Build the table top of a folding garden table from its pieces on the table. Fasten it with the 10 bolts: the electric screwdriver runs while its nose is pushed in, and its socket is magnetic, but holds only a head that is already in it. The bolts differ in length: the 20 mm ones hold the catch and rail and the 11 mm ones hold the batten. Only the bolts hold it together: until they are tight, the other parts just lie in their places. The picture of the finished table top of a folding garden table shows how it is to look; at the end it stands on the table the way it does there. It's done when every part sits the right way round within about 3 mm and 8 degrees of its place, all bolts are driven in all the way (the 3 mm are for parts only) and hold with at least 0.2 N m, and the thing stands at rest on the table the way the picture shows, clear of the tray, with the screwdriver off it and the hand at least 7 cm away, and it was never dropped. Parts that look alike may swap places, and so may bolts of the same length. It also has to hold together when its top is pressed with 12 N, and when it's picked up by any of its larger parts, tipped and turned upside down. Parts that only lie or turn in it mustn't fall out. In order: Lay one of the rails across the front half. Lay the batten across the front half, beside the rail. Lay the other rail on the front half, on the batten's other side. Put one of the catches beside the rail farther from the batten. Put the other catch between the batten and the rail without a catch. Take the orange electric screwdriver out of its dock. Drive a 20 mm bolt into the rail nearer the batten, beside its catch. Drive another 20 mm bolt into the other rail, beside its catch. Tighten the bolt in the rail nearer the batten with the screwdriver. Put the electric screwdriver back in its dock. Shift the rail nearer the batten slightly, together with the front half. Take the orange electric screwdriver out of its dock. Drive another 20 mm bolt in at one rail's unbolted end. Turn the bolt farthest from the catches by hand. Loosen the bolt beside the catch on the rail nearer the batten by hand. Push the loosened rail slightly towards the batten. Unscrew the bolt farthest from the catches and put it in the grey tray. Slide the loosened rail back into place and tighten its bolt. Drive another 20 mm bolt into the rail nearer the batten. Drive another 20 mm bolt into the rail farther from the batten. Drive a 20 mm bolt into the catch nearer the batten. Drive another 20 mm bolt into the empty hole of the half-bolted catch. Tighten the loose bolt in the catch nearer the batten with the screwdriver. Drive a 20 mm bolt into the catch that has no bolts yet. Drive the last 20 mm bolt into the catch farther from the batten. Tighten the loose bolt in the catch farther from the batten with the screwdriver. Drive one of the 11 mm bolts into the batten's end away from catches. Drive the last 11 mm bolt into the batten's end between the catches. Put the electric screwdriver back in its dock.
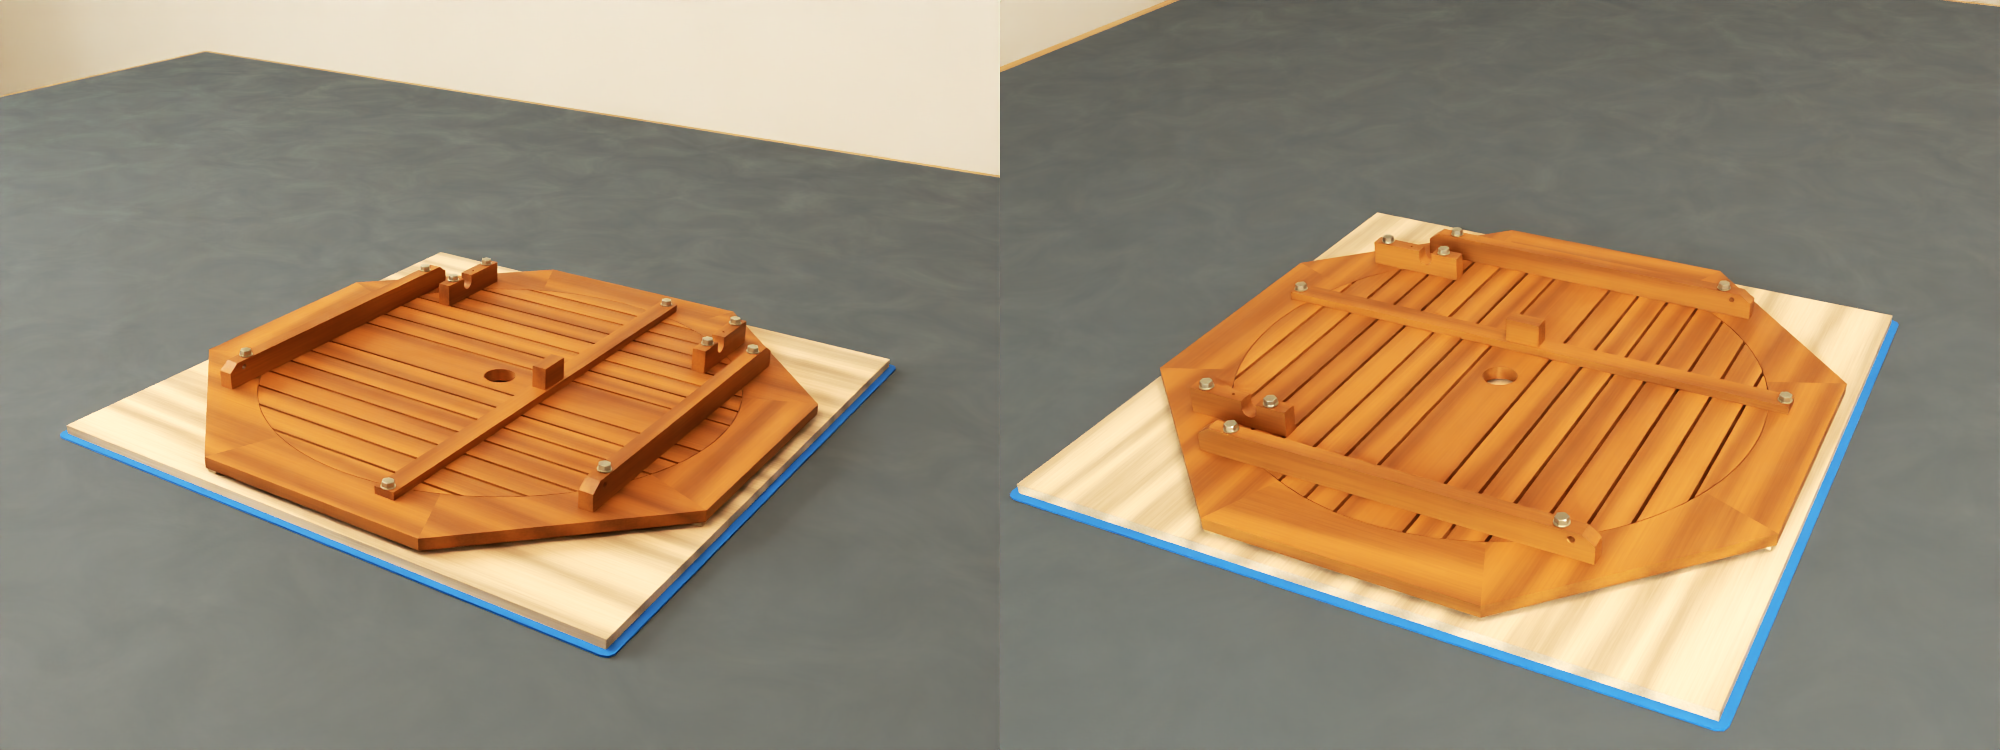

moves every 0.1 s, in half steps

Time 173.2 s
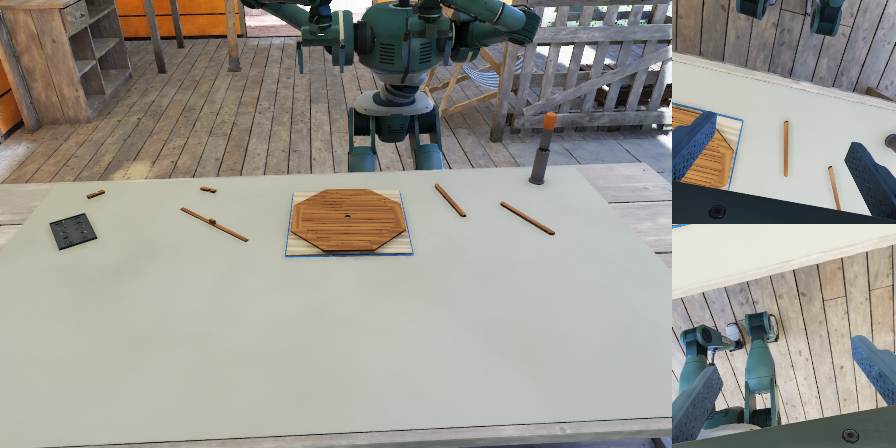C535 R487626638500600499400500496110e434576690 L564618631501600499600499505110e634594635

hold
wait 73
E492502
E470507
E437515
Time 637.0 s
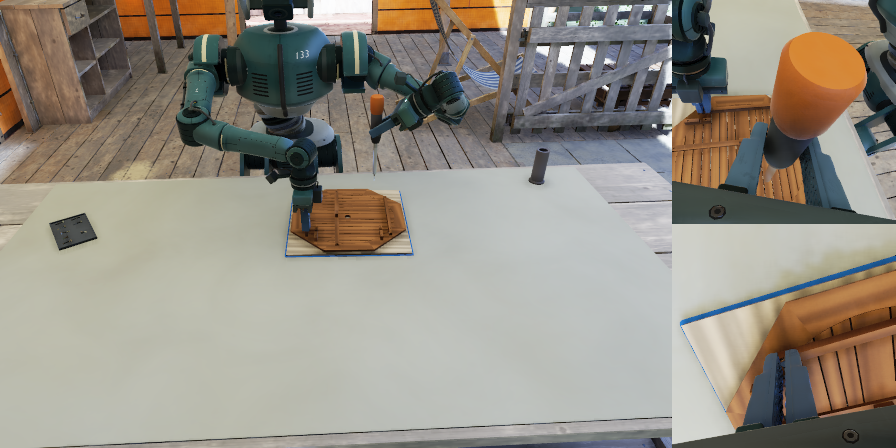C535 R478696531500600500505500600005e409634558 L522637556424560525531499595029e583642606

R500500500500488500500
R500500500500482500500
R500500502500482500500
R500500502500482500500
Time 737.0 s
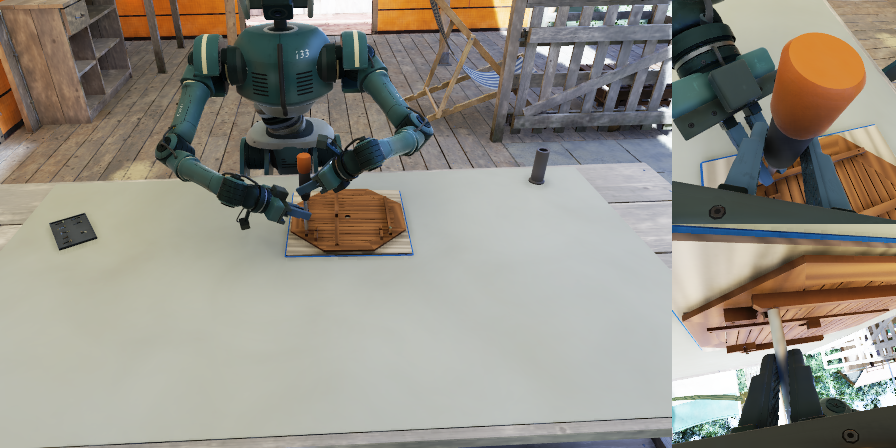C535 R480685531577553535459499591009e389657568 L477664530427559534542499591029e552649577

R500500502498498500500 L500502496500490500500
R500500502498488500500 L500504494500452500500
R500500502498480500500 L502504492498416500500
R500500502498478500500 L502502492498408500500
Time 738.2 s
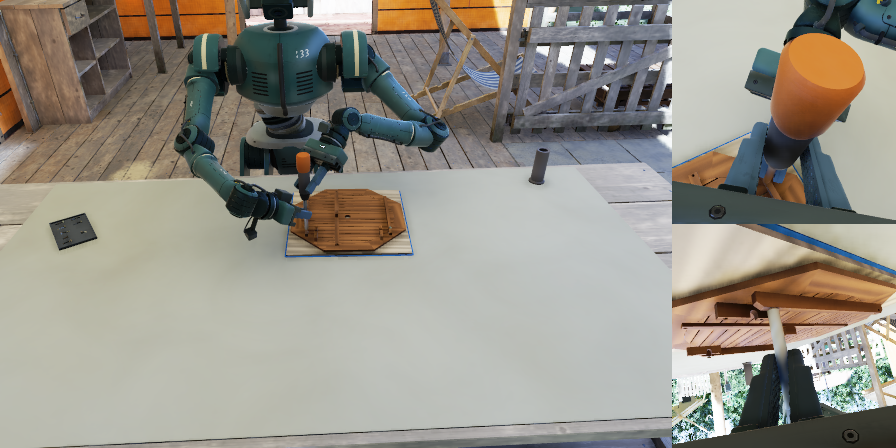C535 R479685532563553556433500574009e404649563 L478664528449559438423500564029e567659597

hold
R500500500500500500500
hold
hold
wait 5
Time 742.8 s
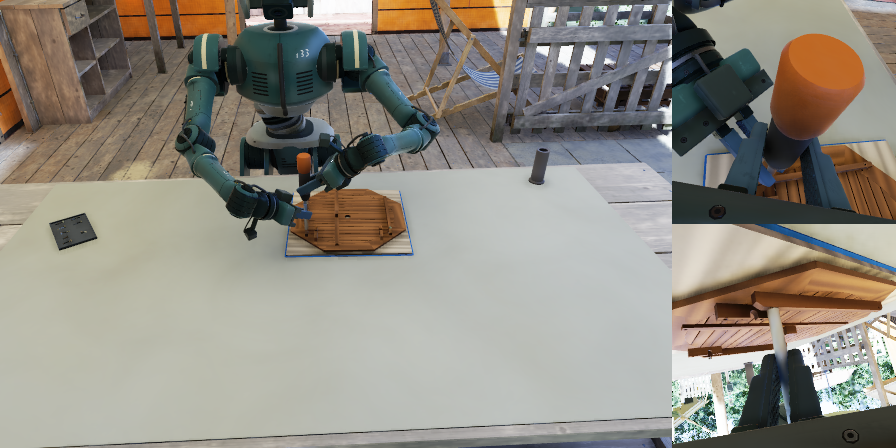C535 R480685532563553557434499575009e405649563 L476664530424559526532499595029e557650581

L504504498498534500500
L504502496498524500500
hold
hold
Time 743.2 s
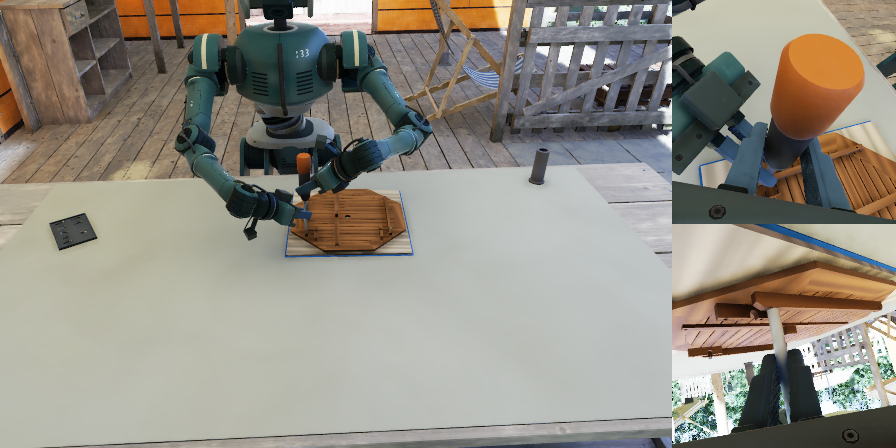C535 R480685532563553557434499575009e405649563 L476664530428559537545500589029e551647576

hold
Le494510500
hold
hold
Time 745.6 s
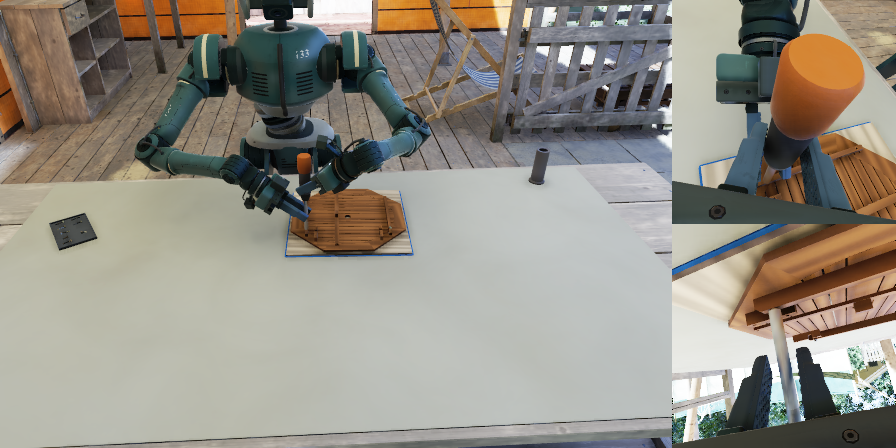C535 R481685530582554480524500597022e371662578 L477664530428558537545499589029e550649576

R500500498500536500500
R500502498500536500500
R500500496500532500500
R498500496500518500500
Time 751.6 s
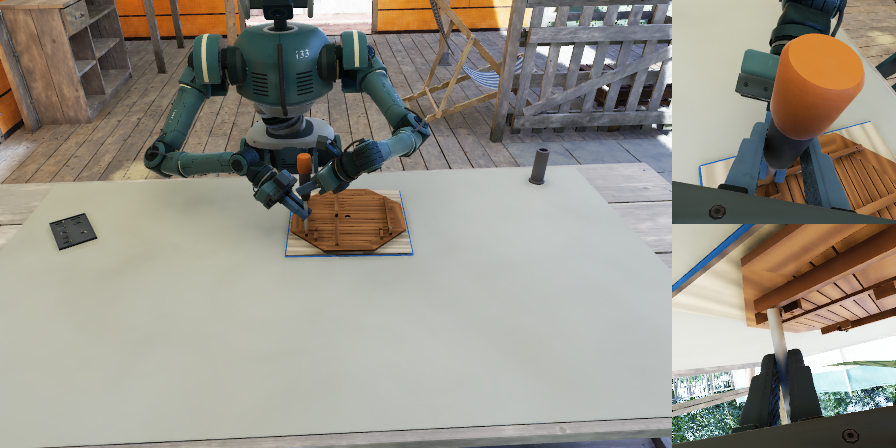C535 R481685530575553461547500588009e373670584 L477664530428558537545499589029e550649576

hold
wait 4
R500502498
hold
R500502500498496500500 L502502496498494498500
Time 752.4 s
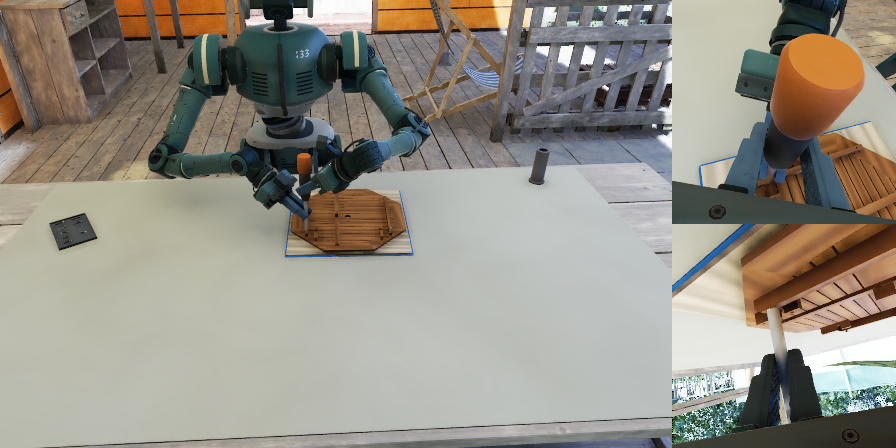C535 R481685530575553461547500588009e375673586 L477664530428558537545499589029e550649576

R502504500500474502500e491482484 L500502496498470498500
R502504502500450502500e495472472 L500504494498444498500
R502504504498438502500 L500504494498432498500
R502504504498434502500 L502504492498424498500
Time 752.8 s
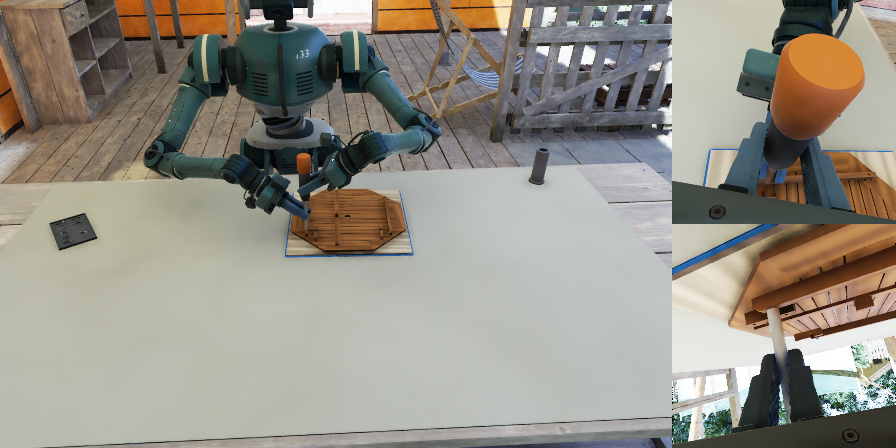C535 R481685530584553486517500599009e374667581 L477664529420559511512499599029e561653585

R502504504500428502500 L504504492498420498500
R500504504498426502500 L506504494500418498500
R500504504498430500500 L504504496500424498500
R500504504498436500500 L504504498500434498500e507512518
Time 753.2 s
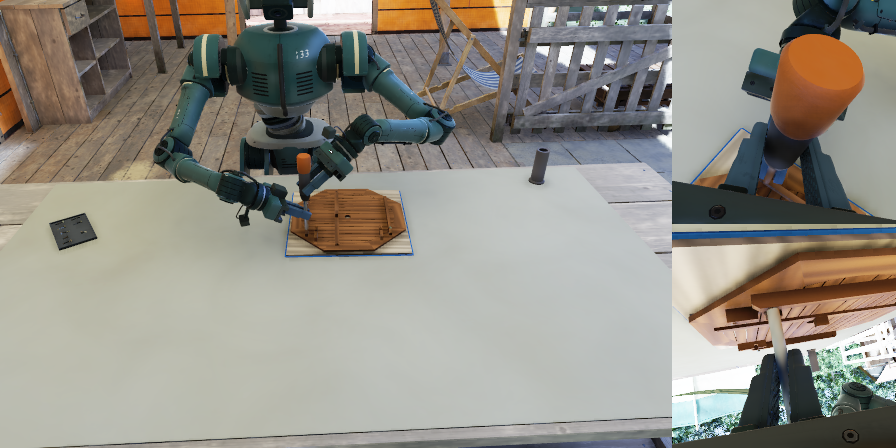C535 R480685532579553531463500593009e388660570 L477664528428559463453499588029e572653597

R498504502498440502500 L502504498502438498500
R498502502498452502500 L504504498502450498500
R498502500498476502500 L502504500502476498500
R500502500 L502504500502492498500
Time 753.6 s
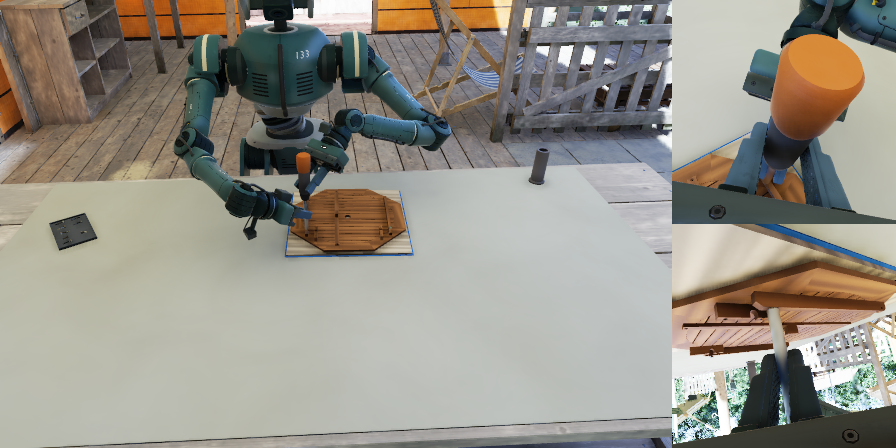C535 R480685532564553556434500576009e404651564 L478664528446559440426500567029e569658597

hold
hold
hold
hold
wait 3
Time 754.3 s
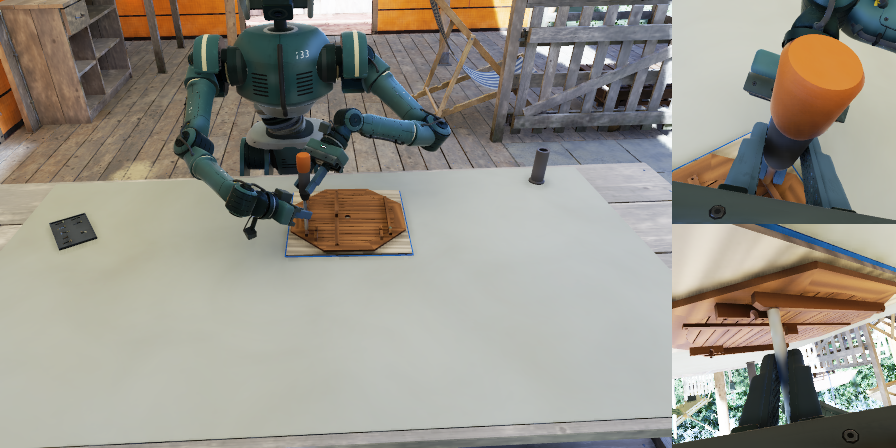C535 R480685532564553555435500576009e404651564 L478664528446559440425500566029e568658597

hold
hold
hold
hold
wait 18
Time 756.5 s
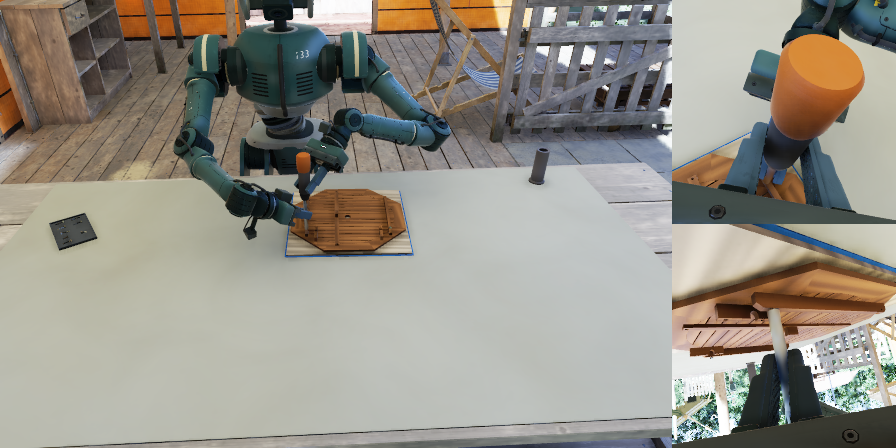C535 R480685532564554555435500576009e404651564 L478664528446559440425500566029e568658597

hold
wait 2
R500500500500500500514
R500500500500500500513
hold
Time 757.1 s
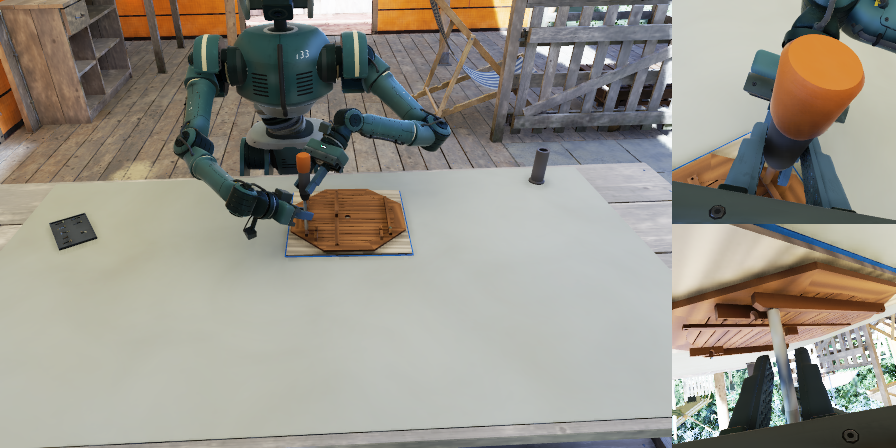C535 R480685532564554555435500576023e403651564 L478664528446559440425500566029e568658597

hold
R500500498500506500500
R502500498500520500500
R502502498500532500500
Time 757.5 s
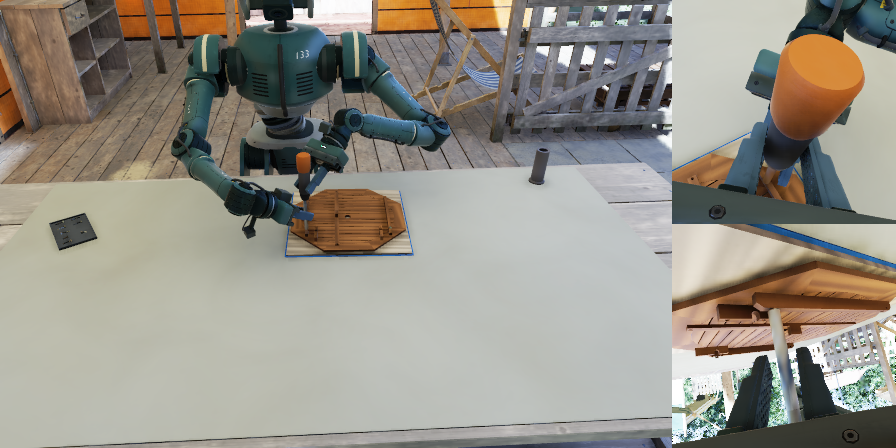C535 R480685532568554551440500580022e400653565 L478664528446559440425500566029e568658597

R500502498502536500500
R500500498502536500500
R502500498500536500500
R502500496500536498500
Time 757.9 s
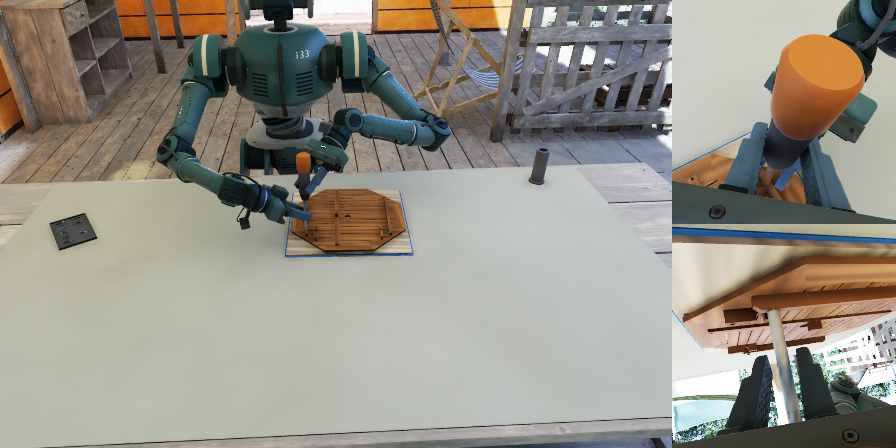C535 R480685532578554531464500593022e387660570 L478664528446559440425500566029e568658597

R500500496500536498500
R500500496500536500500
R500500498500536500500
R500500498500536500500
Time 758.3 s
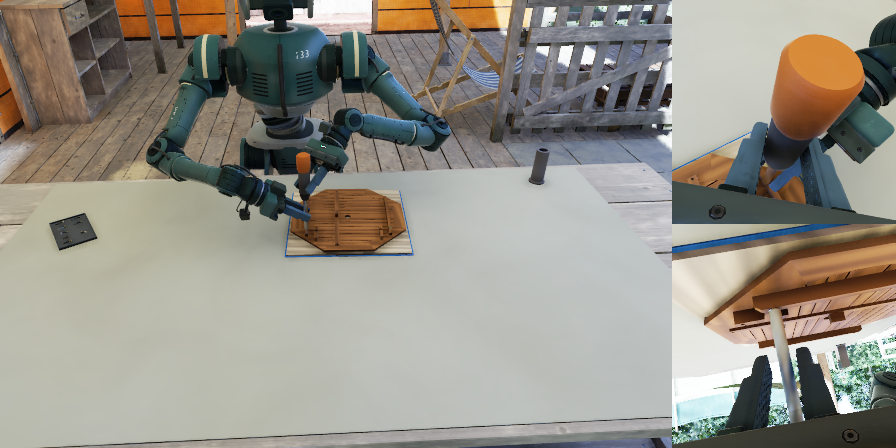C535 R481685531584553508490500600022e378663575 L478664528446559440425500566029e568658597

R500502498500536500500
R500500498500536500500
R500500498500536500500
R500500498500536500500
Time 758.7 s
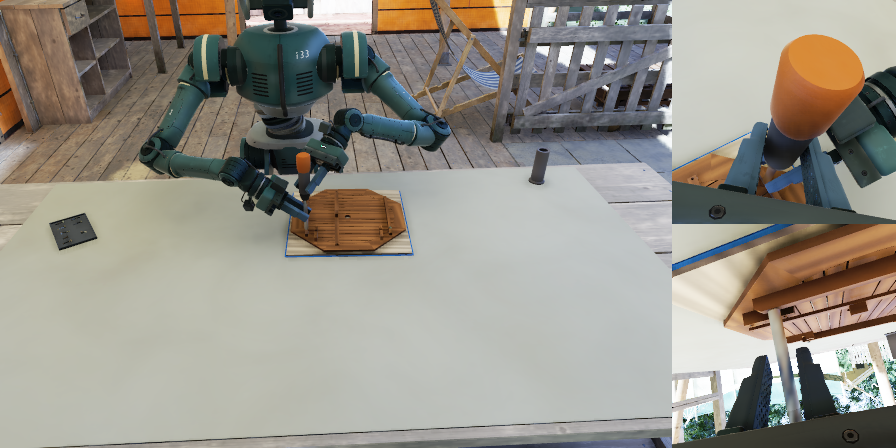C535 R481685530583554485518501598022e372665579 L478664528446559440425500566029e568658597

R498500496500536500500
R498502496500536500500
R500502498500536500500
R500500498500530500500
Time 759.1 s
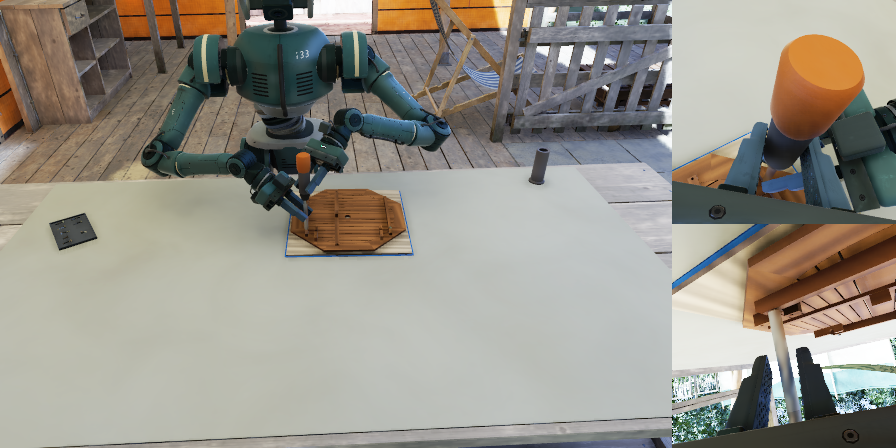C535 R481685530576553463543501590022e373670583 L478664528446559440425500566029e568658597

R498502496500516500500
R500504498
R500508498
R500508500
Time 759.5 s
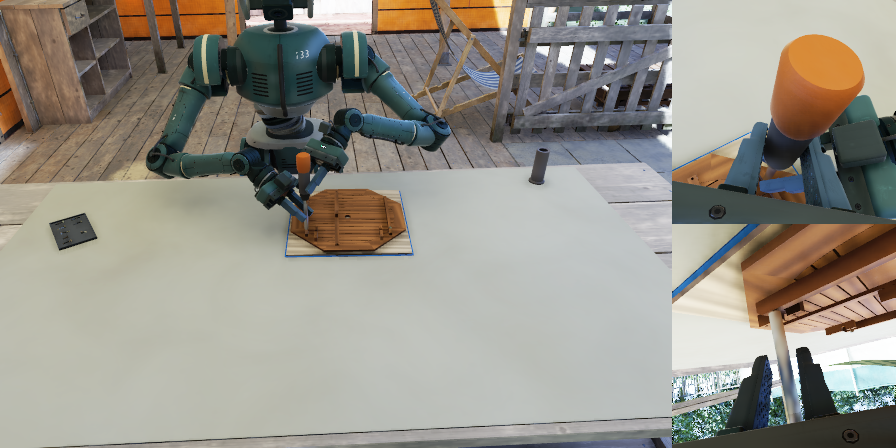C535 R481686529573553458550501587022e374672585 L478664528446559440425500566029e568658597

R500506500
R500504500
hold
hold
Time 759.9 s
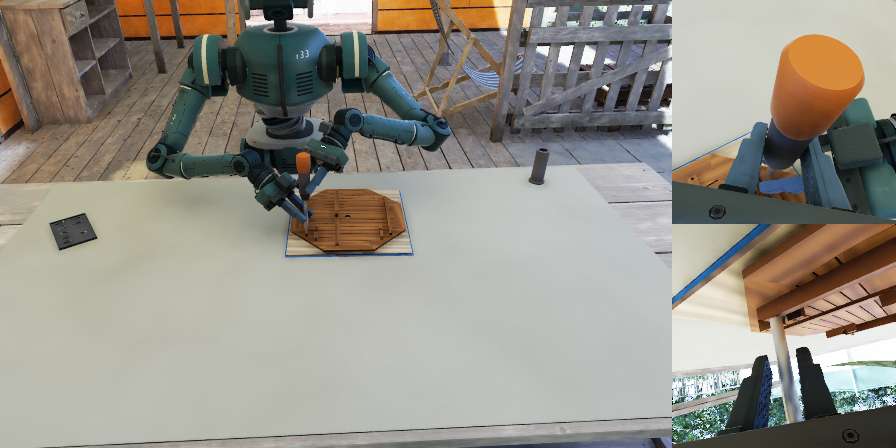C535 R481687529573553458550501587022e374672585 L478664528446559440425500566029e568658597

hold
hold
Re515520517
hold
hold
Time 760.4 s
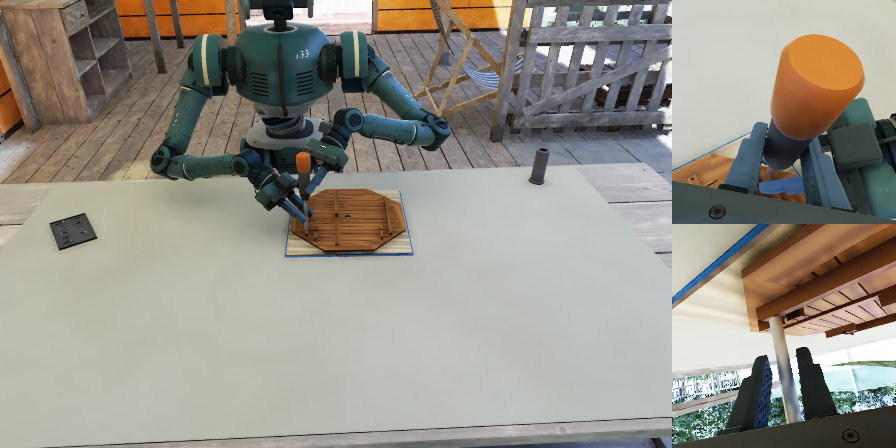C535 R481687529573553458549501587022e376675588 L478664528446559440425500566029e568658597

hold
hold
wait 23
R500500500500500500478
hold
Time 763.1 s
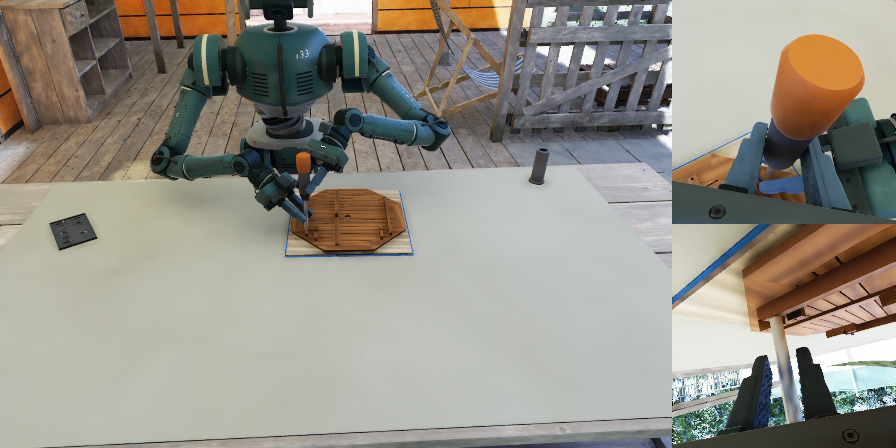C535 R481687529573553458549501587018e376675588 L478664528446559440425500566029e568658597

hold
hold
hold
hold
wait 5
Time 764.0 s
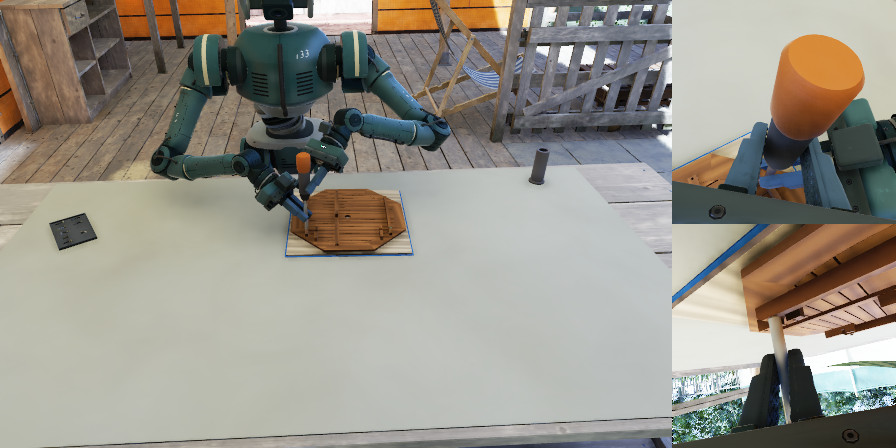C535 R481687530573553458549501587009e376675588 L478664528446559440425500566029e568658597

Re513516515
hold
L502506500502500498519
hold
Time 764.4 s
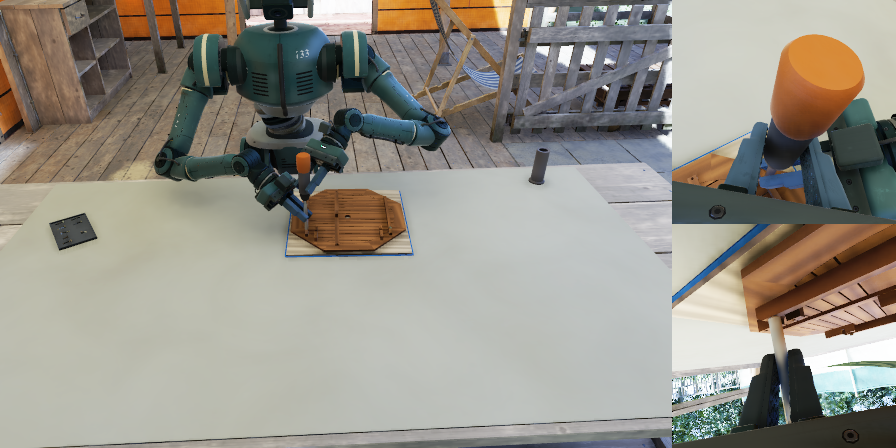C535 R481687530573553458549501587009e378677589 L478664528446560440425499566033e568658597

hold
R500500498500502500500
hold
L498500500500512500500
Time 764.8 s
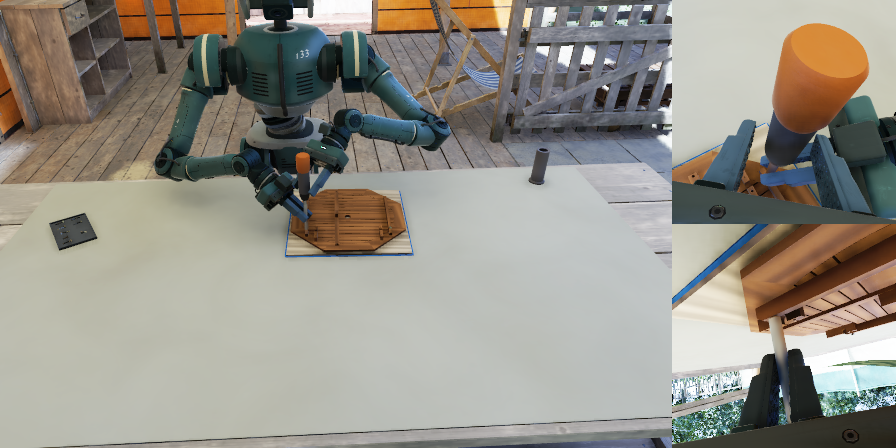C535 R481687530573554458550500587009e378677590 L478664528446560441426499567048e568658597

L498500502500526500500
L500500502500532500500
L500500500500534500500
L500500500500534500500
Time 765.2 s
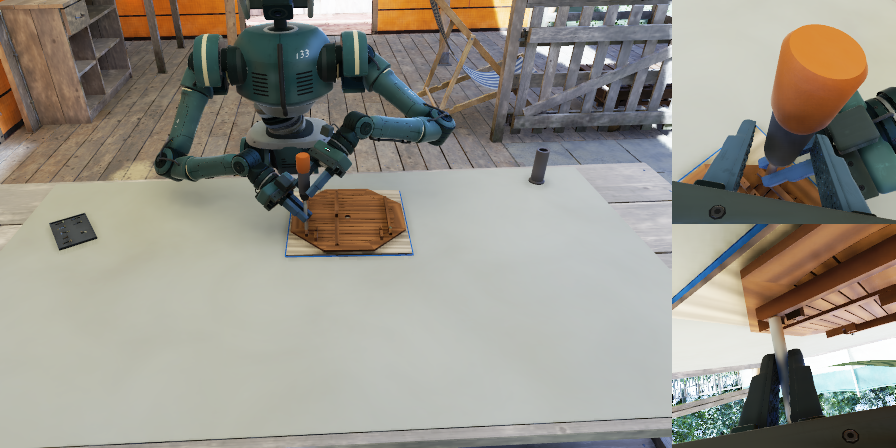C535 R481687530573554458550500587009e378677590 L478664528433560456444500583048e572654598

L500500502500534500500
L500500502500534500500
L500500502500536500500
L500498502500536500500
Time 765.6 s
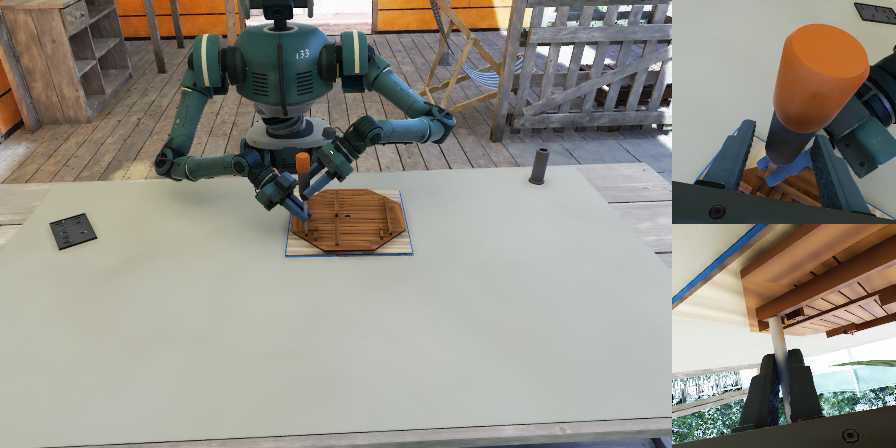C535 R481687530573554458550500587009e378677590 L478664529424560474468500595048e571651596

L500500502500534500500
L500500502500534500500
L500500500500534500500
L500500502500534500500
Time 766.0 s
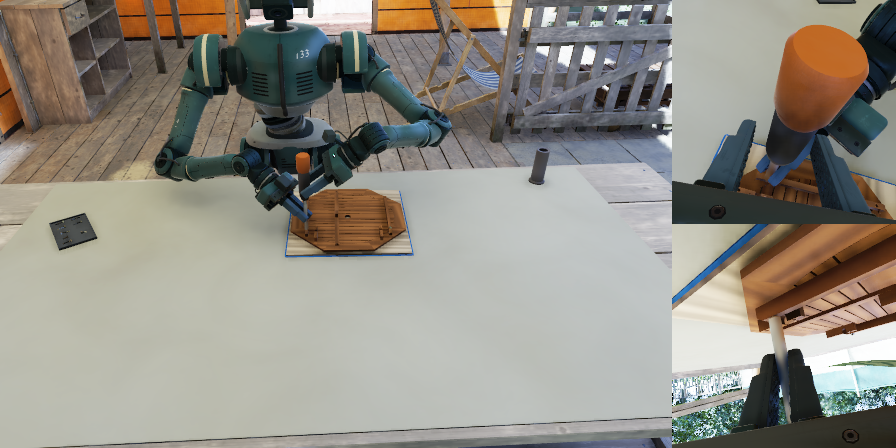C535 R481687530573554458550500587009e378677590 L477664529420560495493499600048e567652591

L500502502500534500500
L500500502500536500500
L500502502500536500500
L500500500500534500500
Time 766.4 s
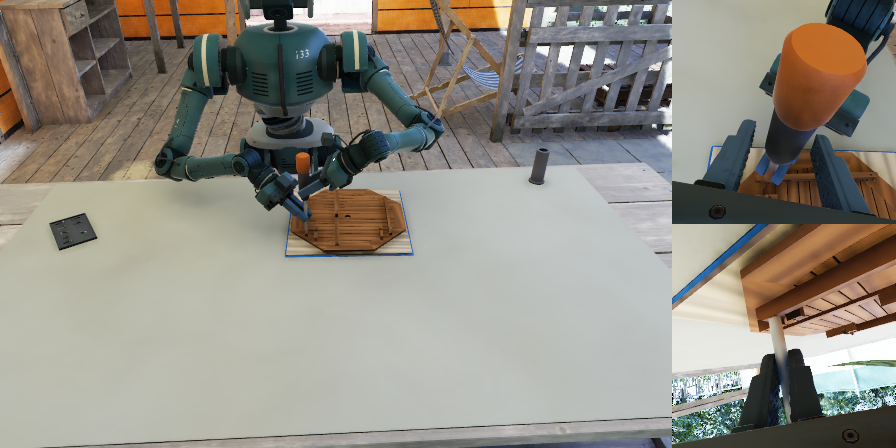C535 R481687530573554458550500587009e378677590 L477664529421559516520500598048e561651584

L500500500500534500500
L500500502500534500500
L500502502500532500500
L500504500500524500500
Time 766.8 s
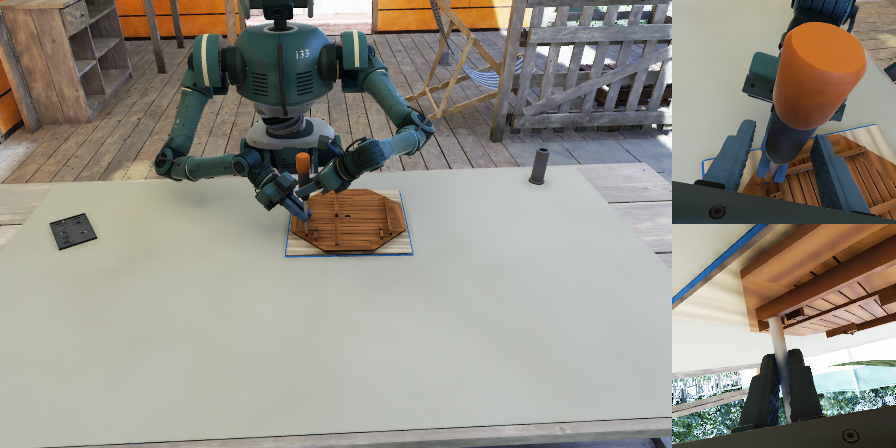C535 R481687530573554458550500587009e378677590 L477664530427559535543500590048e553648577

L500506500
L500510500
L500516500502500502500
L498522500
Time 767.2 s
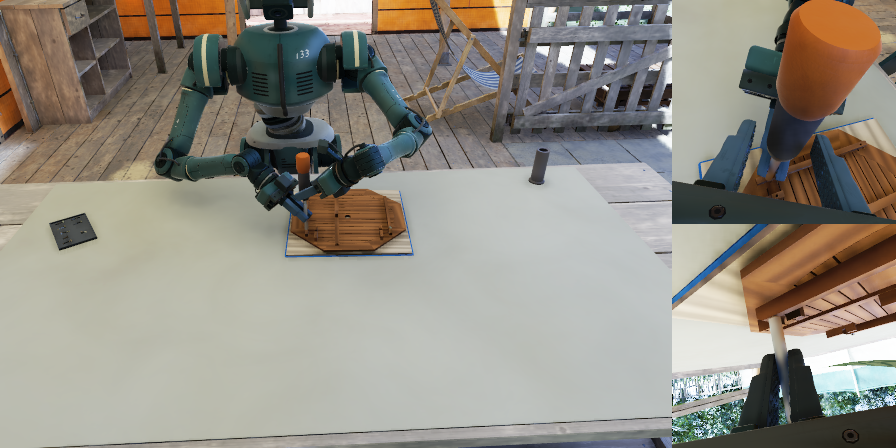C535 R481687530573554458550500587009e378677590 L477667530428558537546500589048e551648576

L498524500502500502500
L498526500502500504500
L498528500504500504500
L498524500
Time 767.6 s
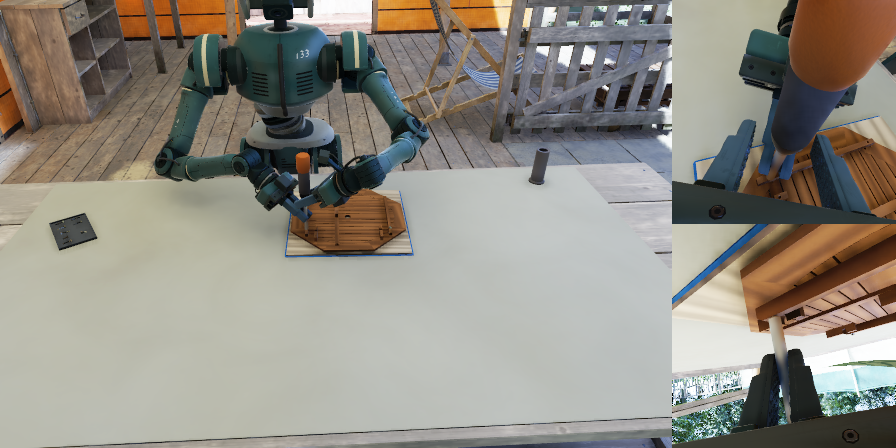C535 R481687530573554458550500587009e378677590 L476673530426555539546499589048e550651577

L500522500502502502500
L500518500
L498512500502500502500
hold
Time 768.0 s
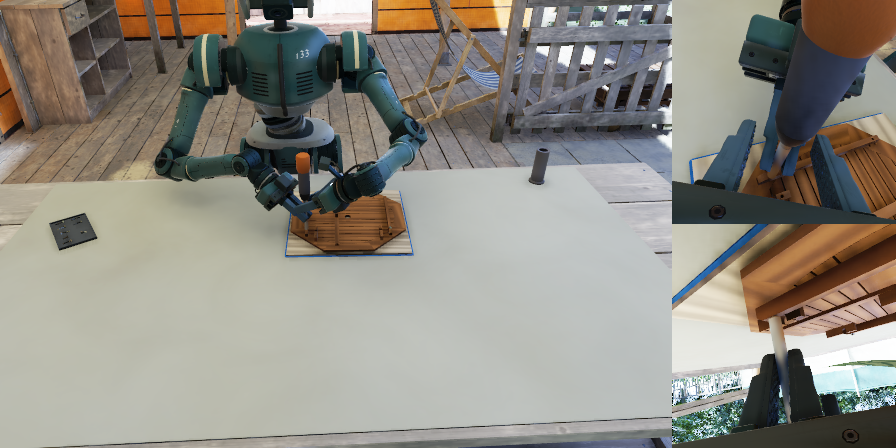C535 R481687530573554458550500587009e378677590 L476676530426554540546499589048e548653577

hold
hold
hold
Le494508502
hold
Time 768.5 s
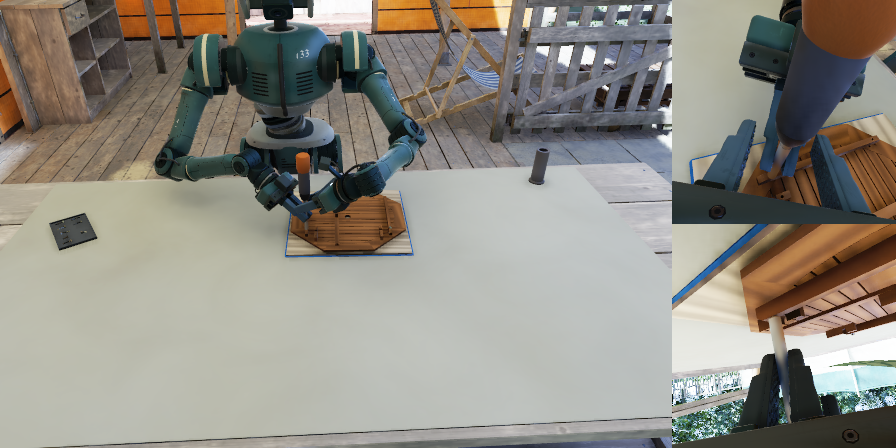C535 R481687530573554458550500587009e378677590 L476676530426554540546499589048e548653578

hold
hold
hold
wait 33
L502500500
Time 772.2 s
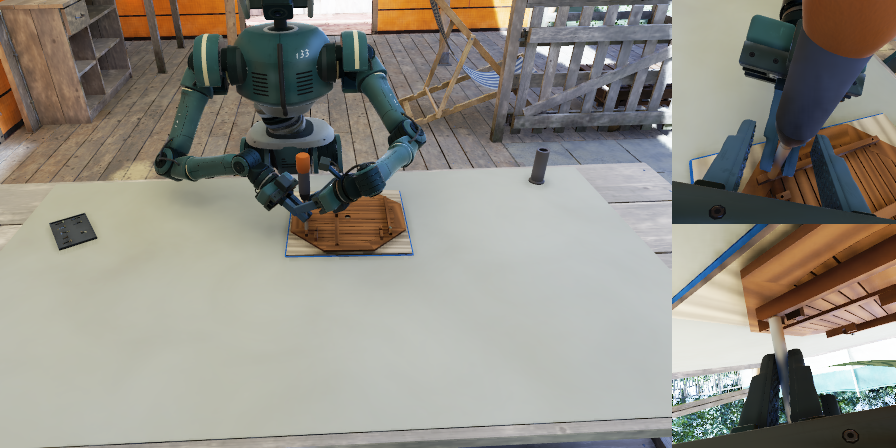C535 R481687530573554458550500587009e378677590 L476676530426554540546499589048e548654578

L502498500
L502496502
hold
L500500500500500500460
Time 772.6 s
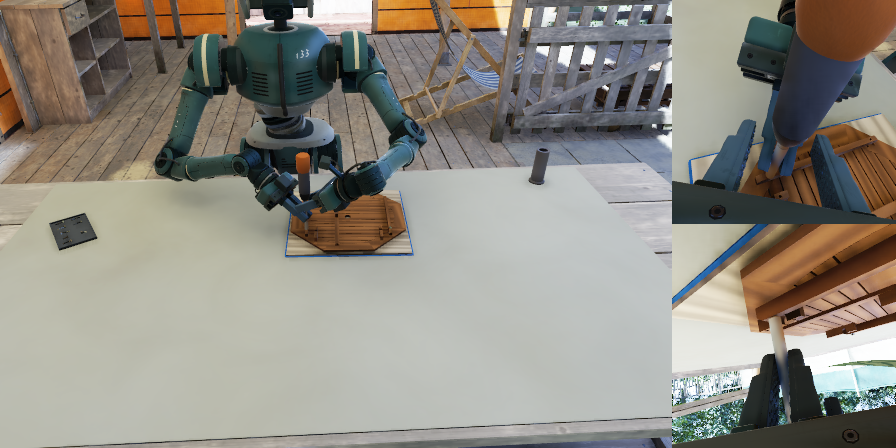C535 R481687530573554458550500587009e378677590 L477675530426554539546499589048e548654578

L500502498500500500460
L500500500500500500460
L500500500500500500465
hold
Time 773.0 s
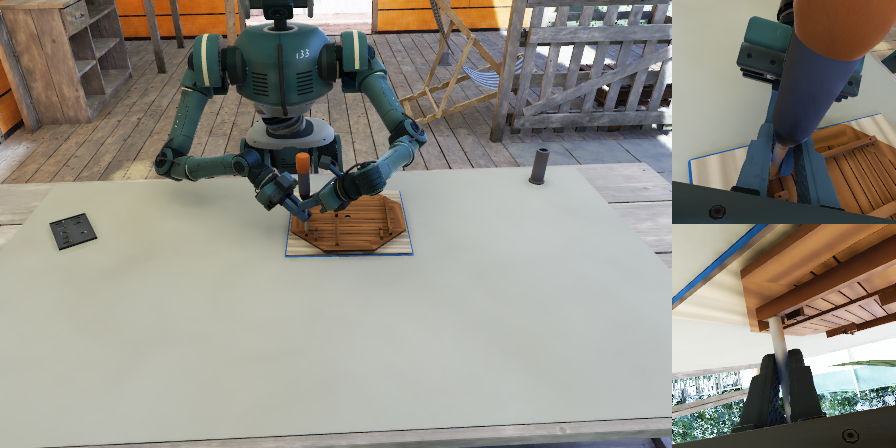C535 R481687530573554458550500587009e378677590 L477675530426554540546499589018e548654578

hold
hold
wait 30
L500502498500500500515
L500502498500500500512
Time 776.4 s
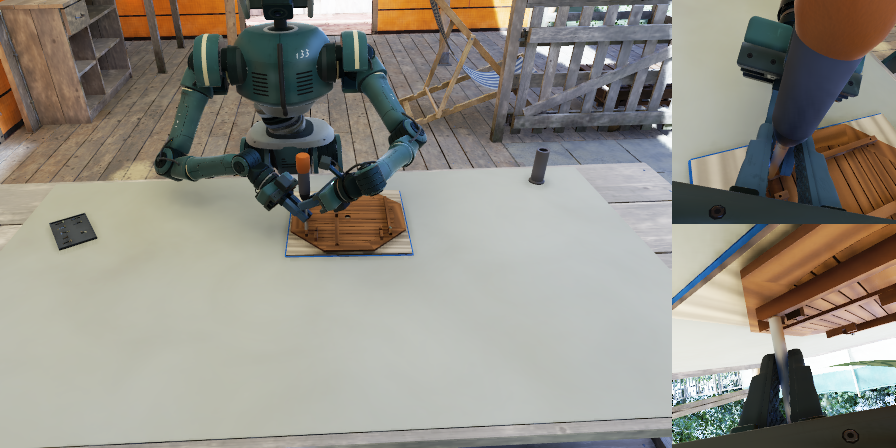C535 R481687530573554458550500587009e378677590 L477675530426554540546498589024e548654578

hold
hold
hold
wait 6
R500500500500500500508
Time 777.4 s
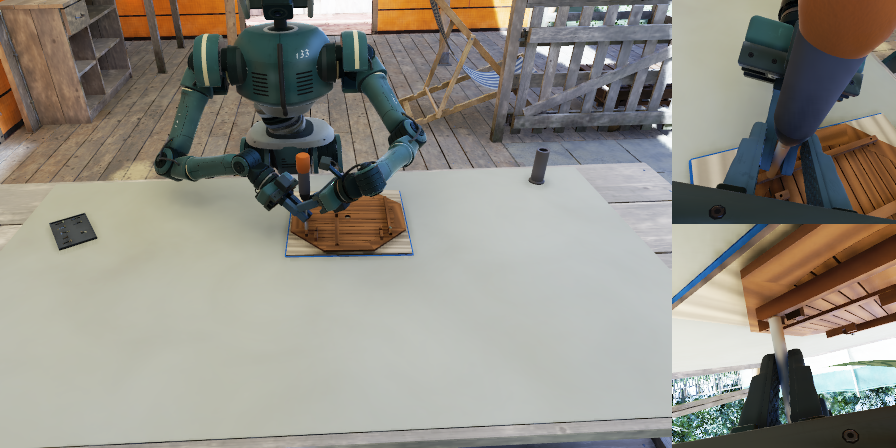C535 R481687530573554458550500587009e378677590 L477675530426554540546499589030e548654578

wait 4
R500502500
R500504500
R500506500
R500508500 L500500500
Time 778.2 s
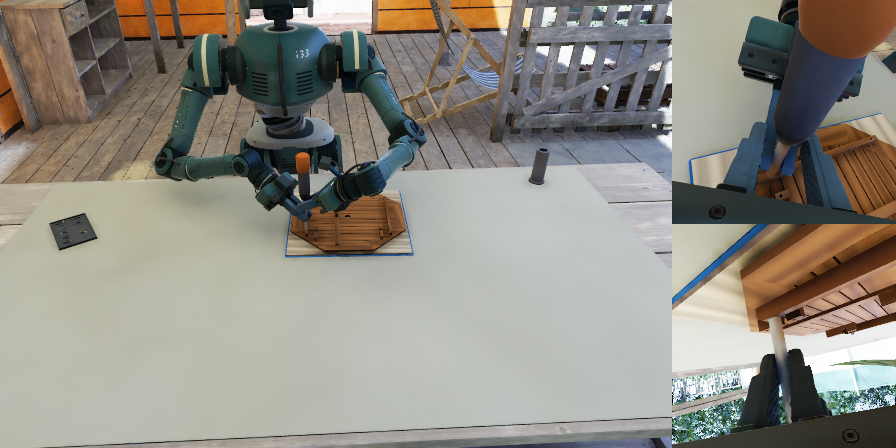C535 R481687530573553458550500587010e378677590 L477675530426554540546499589030e548654578

R500510500
R500510500
R500510500
R500510500
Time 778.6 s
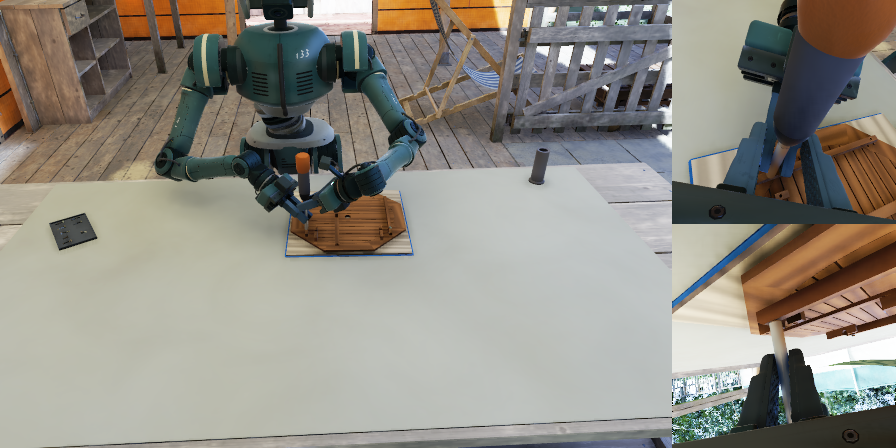C535 R481688529573553457550500587010e378677590 L477675530426554540546499589030e548654578

R500512500
hold
R498510500
hold
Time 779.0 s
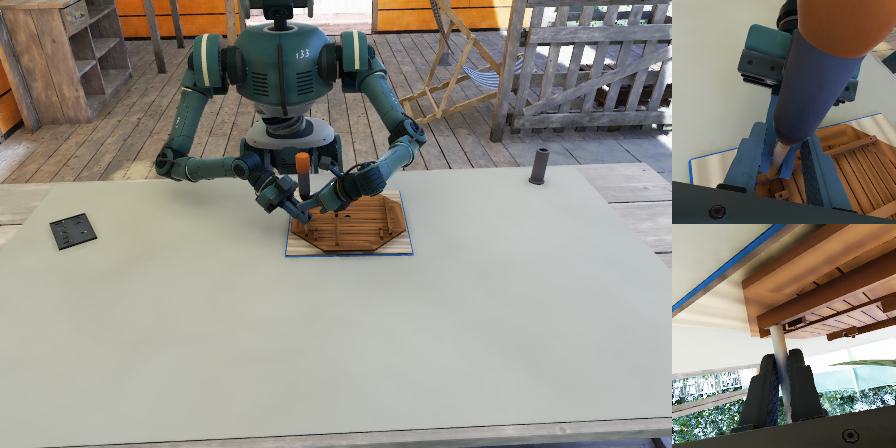C535 R481689529574553458550500587010e378677590 L477675530426554540546499589030e548654578

hold
hold
Re512514511
hold
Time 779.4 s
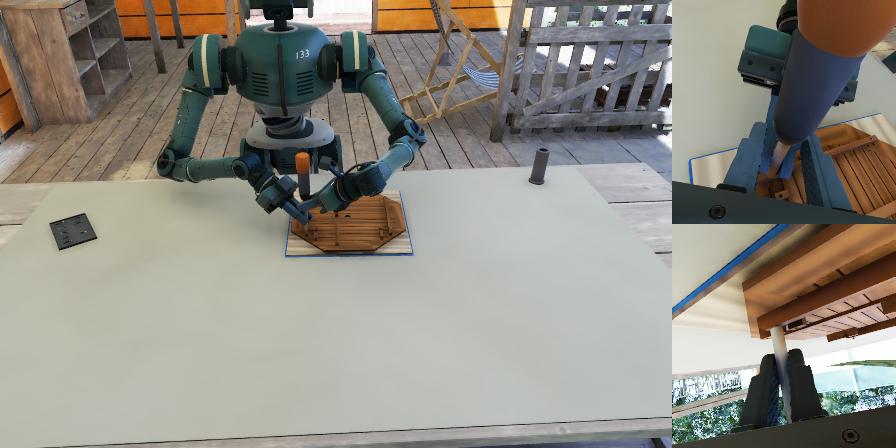C535 R481689530573553458550500587010e378679591 L477675530426554540546499589030e548654578

R500504500500500502490
hold
L500500500
hold
